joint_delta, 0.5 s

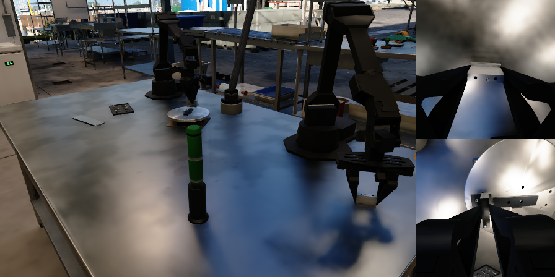R joints 74 21 90 0 70 131, 185 -47 80, 1 -1 -100, 84 54 0, 9. L joints -52 7 124 0 49 -17, 258 722 19, 0 0 -100, 57 -82 0, 43. Camera 915 945 438, -58 -71 -40, -77 64 -3

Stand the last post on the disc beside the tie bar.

R499507503500487493491 L500500500500500500490
